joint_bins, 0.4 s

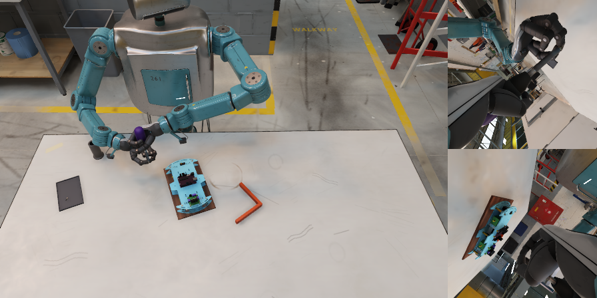R joints 17 33 -28 111 95 -43 -147, 465 -55 147, 81 56 -20, -58 82 -5, 0, tips 18 41 106, 19 54 107, 7 45 63. L joints 99 27 -110 111 -22 -19 20, 513 -89 277, 86 -48 -16, 50 85 14, 0, tips 36 -63 103, 20 -35 72, 6 -34 70. Torso joints 294. Base. Camera 1229 234 1148, -64 0 -77, 1 100 -1

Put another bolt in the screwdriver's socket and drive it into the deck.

133 128 129 122 140 116 118 0 128 128 128 128 128 128 128 128 128 128 128 128 128 128 128 128 0 128 128 128 128 128 128 128 128 128 128 128 128 128
